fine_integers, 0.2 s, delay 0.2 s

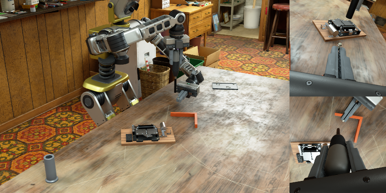R 452 -140 300, -4 3 -100, 67 74 0, 32. L 452 -98 93, 1 -97 -25, -100 -2 7, 2. Base. Camera 1278 -1694 853, -50 78 -38, 84 53 -2
45210,-13987,29983,-11160,-28838,-248,3232,45247,-9812,9320,14373,-13290,10355,187,0,0,0

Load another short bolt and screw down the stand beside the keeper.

45196,-13980,30083,-11159,-28839,-255,0,45095,-12863,8928,13787,-13701,10998,0,0,-1,1
